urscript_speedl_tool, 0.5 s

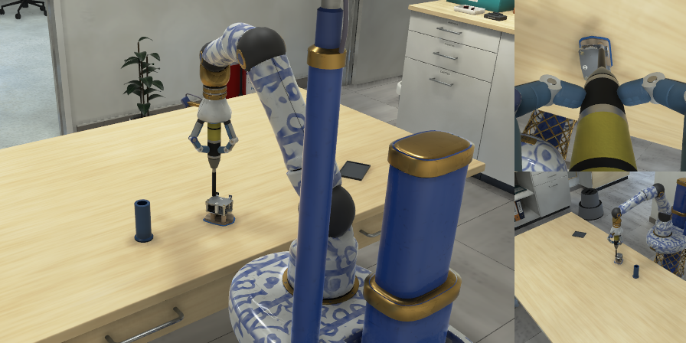R -91 692 1558, 0 100 0, 87 0 49, 29, tips 0 -22 132, 22 11 132, -18 9 132. Base. Camera 884, 1 43 90, 100 -3 0

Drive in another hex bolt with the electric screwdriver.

speedl(in_tool([-0.001, 0.000, 0.014, 0.00, 0.00, 0.00]), a=5)
rq_move(230)
set_thumb([0.000, 0.000, 0.000])
set_index([0.000, 0.000, 0.000])
set_middle([0.000, 0.002, 0.002])
set_base([0.000, 0.000, 0.000])
